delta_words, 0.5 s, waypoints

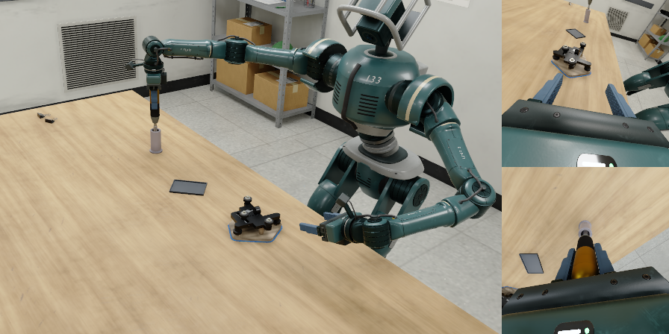R -299 757 1832, 0 100 1, -14 -1 99, 34. L 227 824 1230, -58 37 73, 78 0 62, 80. Base. Camera 948, 3 48 88, 100 -6 0

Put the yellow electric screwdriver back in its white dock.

R right 1 down 26 close 33 L right 0 B500500500
